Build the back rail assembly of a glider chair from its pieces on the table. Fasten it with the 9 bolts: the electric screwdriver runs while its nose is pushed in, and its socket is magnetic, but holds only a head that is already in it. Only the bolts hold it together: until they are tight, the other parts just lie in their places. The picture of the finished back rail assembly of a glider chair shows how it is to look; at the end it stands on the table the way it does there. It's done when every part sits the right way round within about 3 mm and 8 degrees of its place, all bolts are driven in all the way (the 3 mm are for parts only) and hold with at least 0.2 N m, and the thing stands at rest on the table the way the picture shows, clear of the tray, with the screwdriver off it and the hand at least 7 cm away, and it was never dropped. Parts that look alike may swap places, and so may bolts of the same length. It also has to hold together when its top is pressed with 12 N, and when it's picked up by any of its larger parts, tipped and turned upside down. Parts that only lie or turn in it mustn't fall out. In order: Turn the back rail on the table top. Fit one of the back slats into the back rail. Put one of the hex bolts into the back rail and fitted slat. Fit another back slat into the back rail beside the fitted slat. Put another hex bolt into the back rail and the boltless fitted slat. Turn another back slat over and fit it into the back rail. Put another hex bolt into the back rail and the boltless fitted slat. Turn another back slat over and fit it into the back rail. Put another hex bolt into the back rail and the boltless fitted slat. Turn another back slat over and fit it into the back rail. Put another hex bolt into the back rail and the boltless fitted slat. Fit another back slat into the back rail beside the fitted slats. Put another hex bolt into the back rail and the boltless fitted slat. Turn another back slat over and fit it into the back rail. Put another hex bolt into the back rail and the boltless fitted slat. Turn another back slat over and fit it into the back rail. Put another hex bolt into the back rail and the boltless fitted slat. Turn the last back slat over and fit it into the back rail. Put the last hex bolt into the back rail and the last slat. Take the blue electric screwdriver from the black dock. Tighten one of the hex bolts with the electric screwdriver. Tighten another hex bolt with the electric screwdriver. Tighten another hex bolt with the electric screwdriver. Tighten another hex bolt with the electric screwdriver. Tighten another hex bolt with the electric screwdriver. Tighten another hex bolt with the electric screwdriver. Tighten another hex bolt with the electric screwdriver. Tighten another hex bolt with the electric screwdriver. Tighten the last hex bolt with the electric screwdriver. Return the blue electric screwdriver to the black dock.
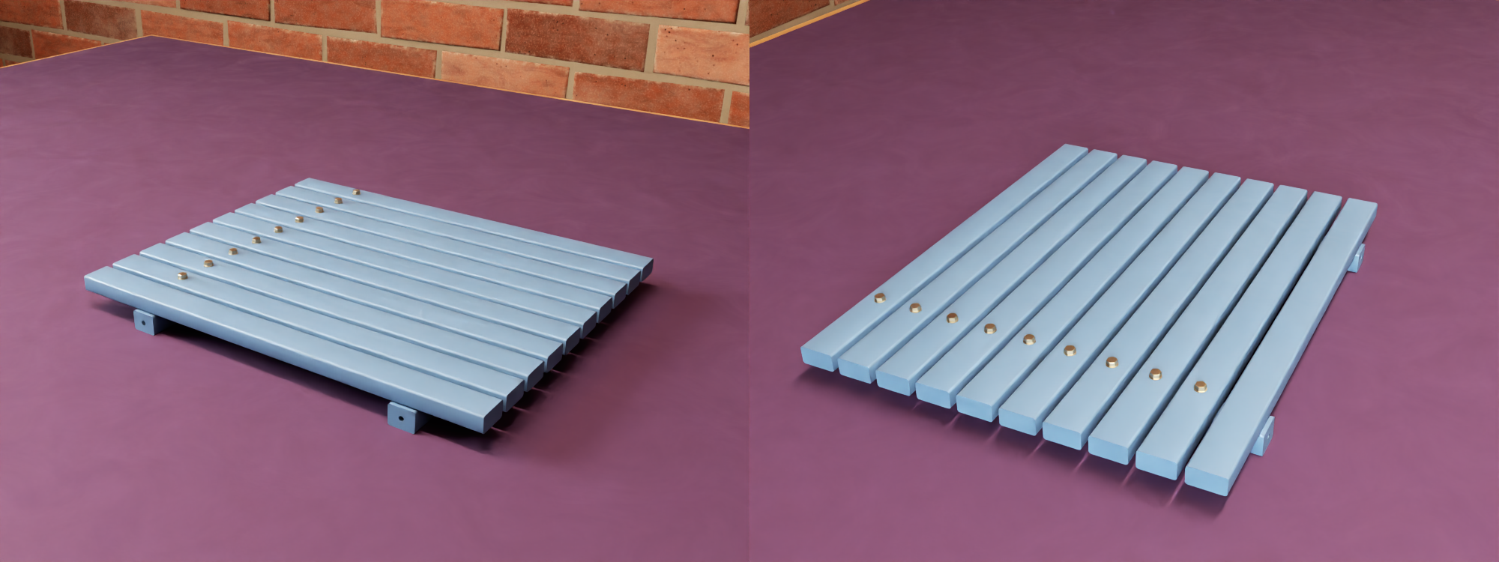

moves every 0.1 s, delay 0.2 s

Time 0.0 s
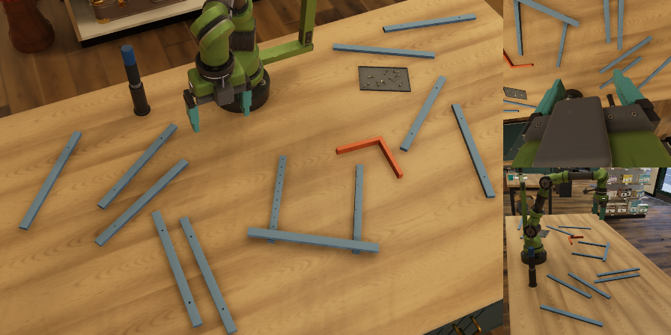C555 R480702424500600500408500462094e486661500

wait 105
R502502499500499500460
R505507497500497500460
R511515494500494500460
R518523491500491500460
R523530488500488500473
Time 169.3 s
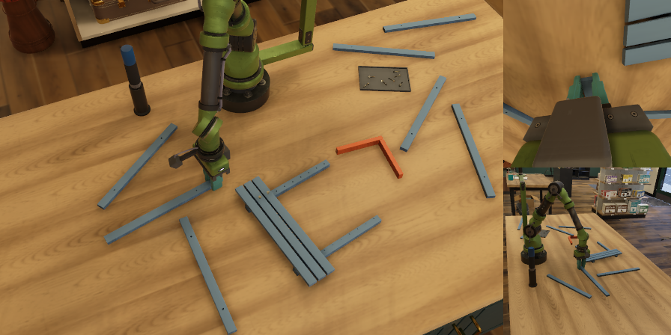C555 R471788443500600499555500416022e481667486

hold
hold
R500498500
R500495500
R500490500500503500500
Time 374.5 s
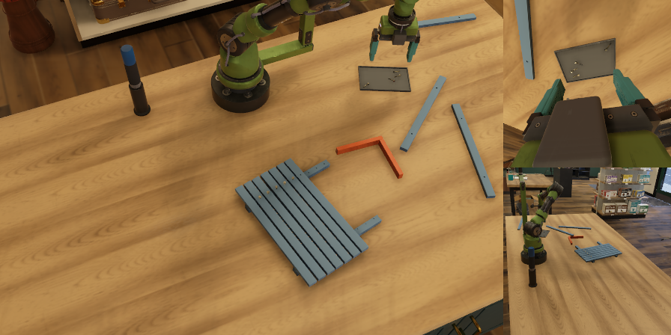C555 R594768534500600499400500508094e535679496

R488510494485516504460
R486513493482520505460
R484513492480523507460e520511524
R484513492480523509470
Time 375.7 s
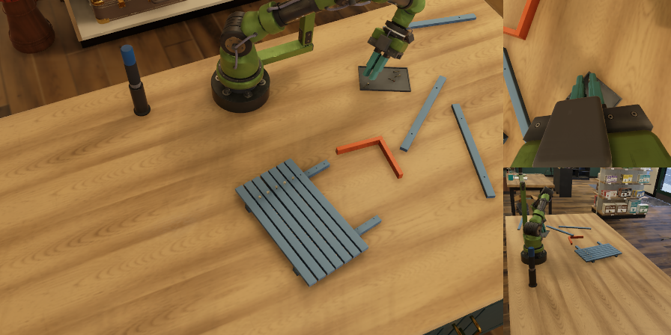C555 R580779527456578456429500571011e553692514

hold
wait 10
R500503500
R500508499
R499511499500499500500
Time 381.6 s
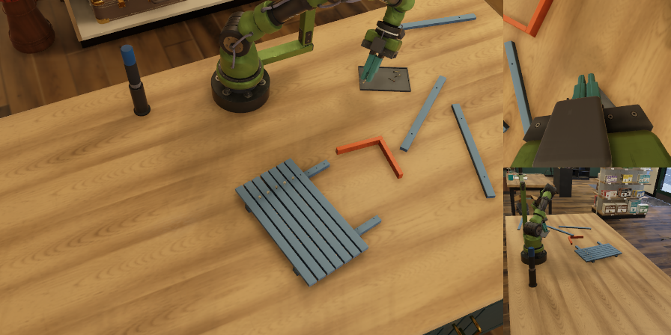C555 R576775519474585455412499548006e539679504

R483498470515470497500
R484498469515471499500
R484498468514471501500e451486488
R484499468514471503500
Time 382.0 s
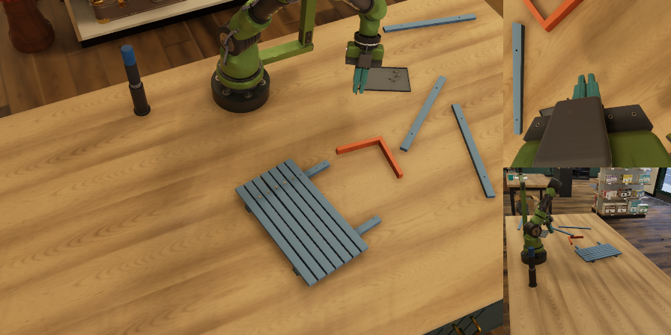C555 R568774506498595469400500504006e514668494

R484500469514470504500
R484500470514469506500
R484499469513469508500
R483500468513470509500
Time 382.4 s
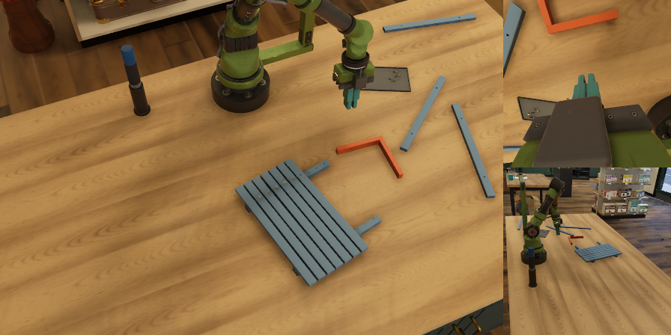C555 R561773492503600492409500459006e497669483

R482500468511469510500e490523470
R482500469509469512500
R483500469508469513500
R483500469507469514500
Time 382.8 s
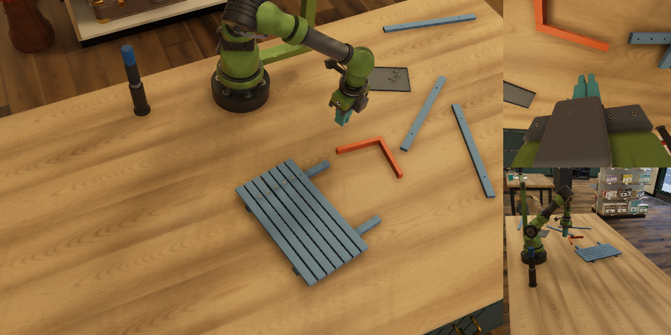C555 R553773478489599509437500422006e492678470

R483501469505469515500
R483502468503468515500
R483502468501468515500e520505500
R484501468499469516500
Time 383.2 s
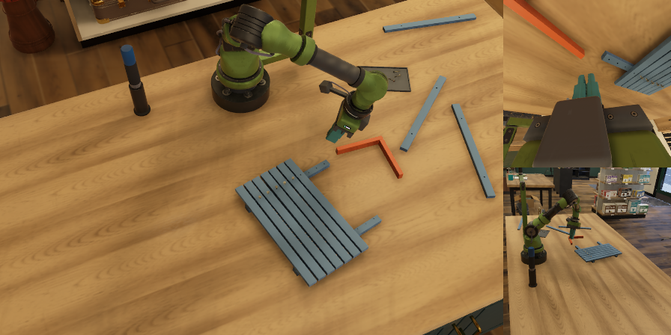C555 R546773464464593508479500402006e500682468

R484502468498469516500
R484504469496469515500
R485506473495473512500
R488506477495478510500e505501501
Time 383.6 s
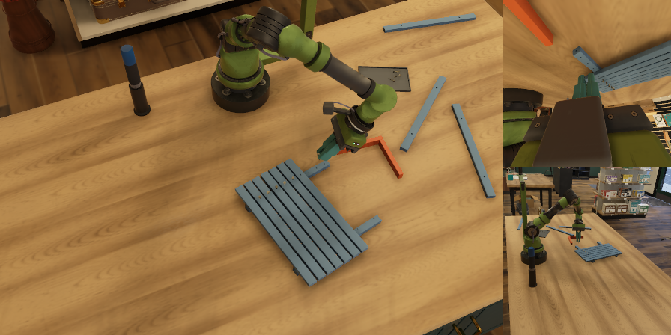C555 R538774450444582485526501403006e508683469

R492506484497484507500
R496506492498491503500
R499504497498496501500
hold
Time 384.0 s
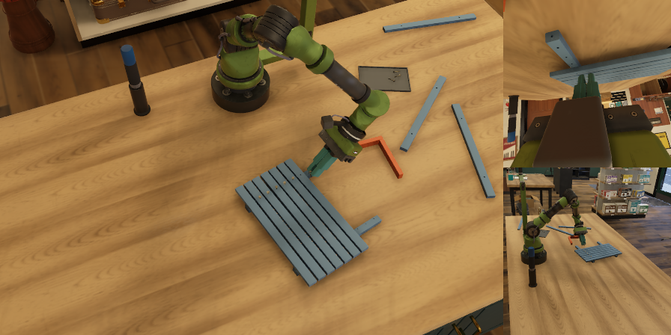C555 R533777441442573464553501415006e510683469

R500500500
hold
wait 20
R498500501502500500500
R496501504504500499500
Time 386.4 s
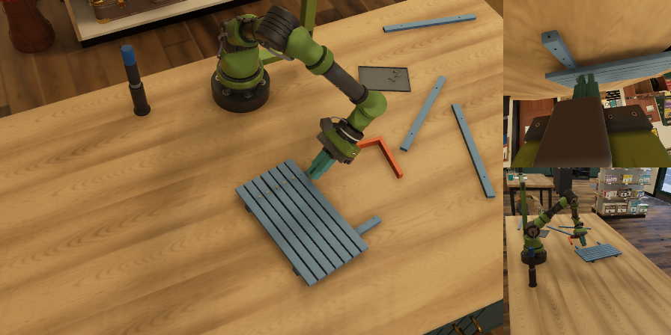C555 R533778441442572462555500416006e510684469

R493501507506500499500
R490502510508500499500
R491502510509500499500
R492502508507500500500
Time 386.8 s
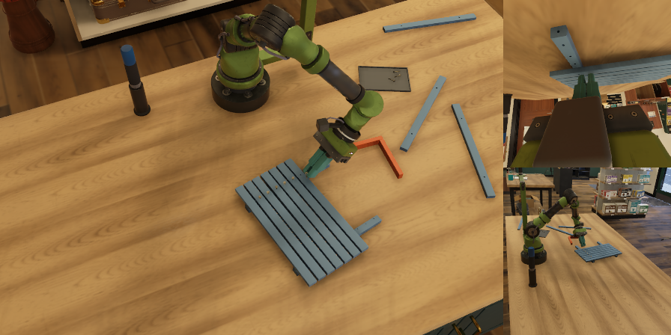C555 R530778444443576468555507417006e506682469

R495502505504500500500
R498501501502500500500
R500501500
R500502500
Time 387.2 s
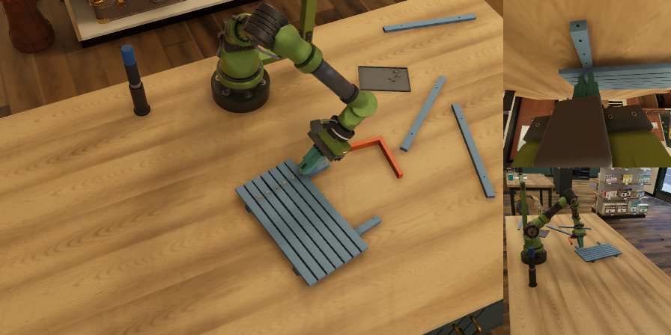C555 R528779446443578474555512418006e504682469

R500502500
hold
R500501500
R499502500
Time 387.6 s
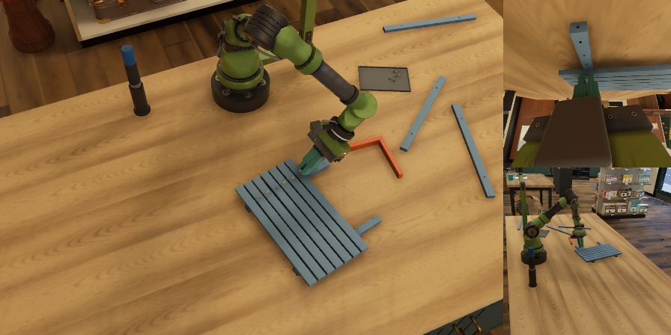C555 R528780446443578474555513418006e504682469

R499502500
R500502500
hold
hold
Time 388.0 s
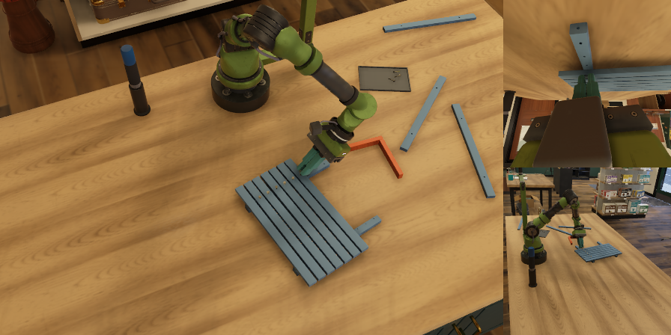C555 R528780446443578474555513418006e504682469

hold
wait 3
R500501501499500501500
R500499501498500503500
R500498501498500504500
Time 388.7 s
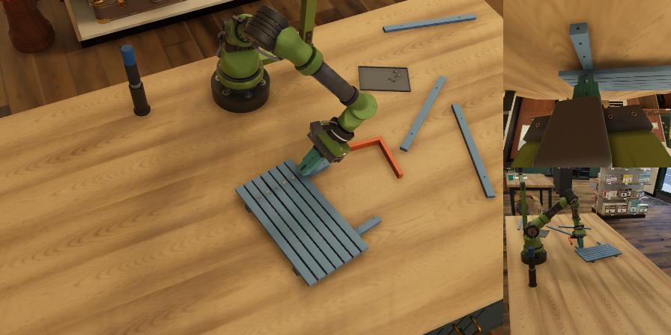C555 R528780446442577473555512417006e505683469

R501498500498500503500
R501499500498499502500
R500500500
R500501500500500500500
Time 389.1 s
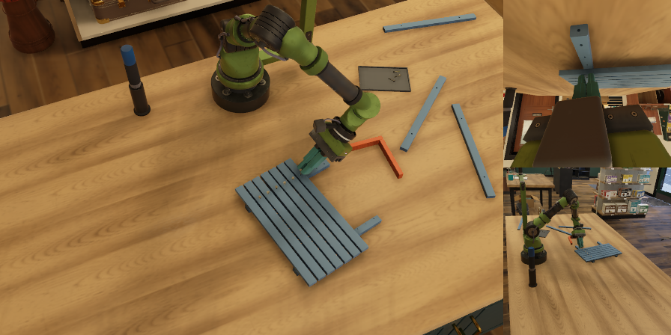C555 R528780447439574471555513417006e508683469

hold
R500501500
R500502500
R500502500
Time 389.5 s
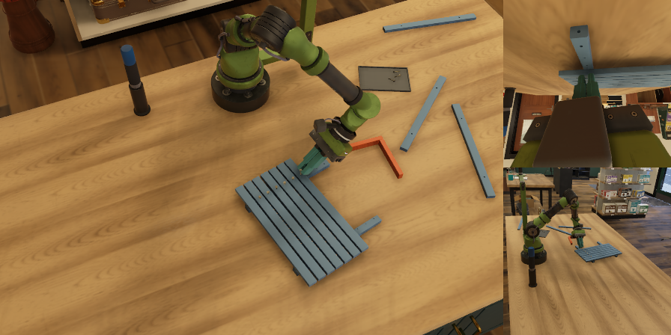C555 R528780447439574471555513417006e508683469

R500502500
hold
R500501500
hold
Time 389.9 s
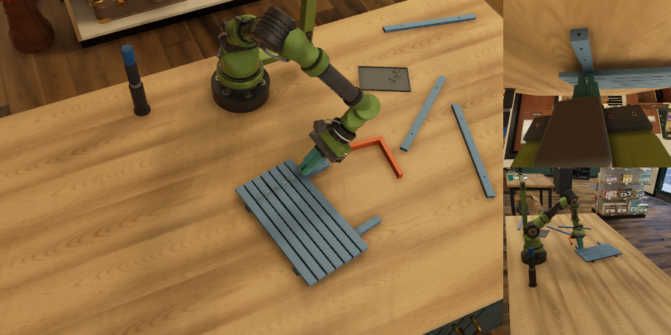C555 R528781447439574471555513417006e508684469

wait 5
R500501500
hold
R500501500500500500514
R500500500500500500506
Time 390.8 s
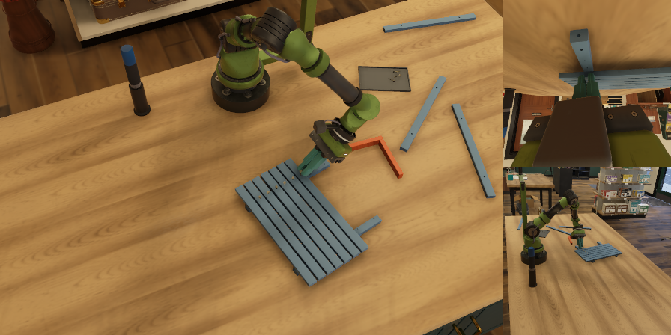C555 R528781447439574471555513417006e508684468

hold
hold
hold
hold
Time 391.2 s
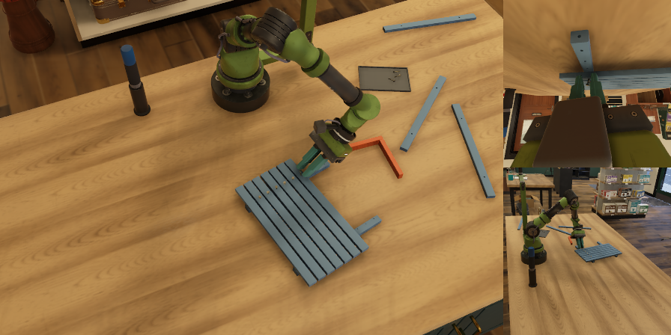C555 R528781447439574471555512417012e508684468

hold
hold
hold
hold
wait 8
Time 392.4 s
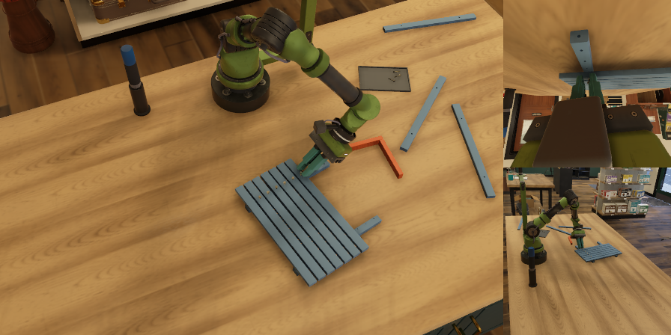C555 R528781447439574471555513417012e508684468

hold
hold
hold
hold
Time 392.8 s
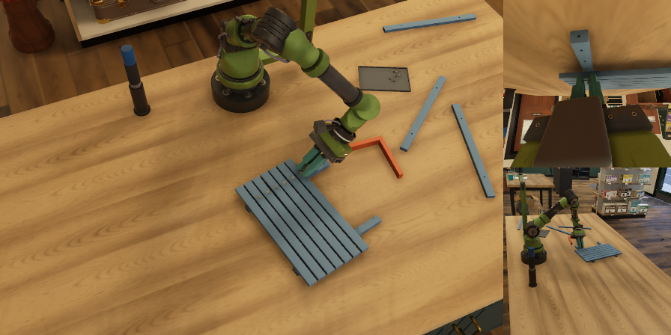C555 R528781447439574471555513417012e508684468

hold
hold
hold
hold
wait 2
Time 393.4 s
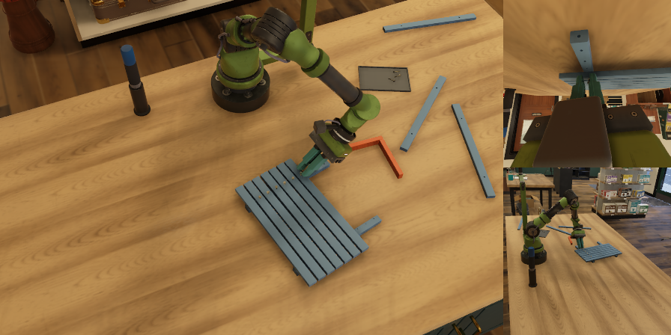C555 R528781447439574471555513417012e508684468

hold
hold
hold
hold
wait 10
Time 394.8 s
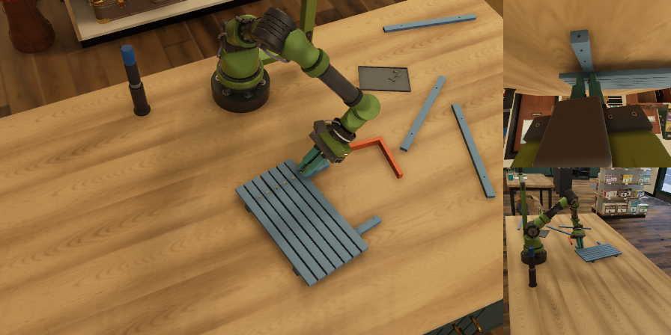C555 R528781447439574471555513417012e508684468

hold
hold
hold
hold
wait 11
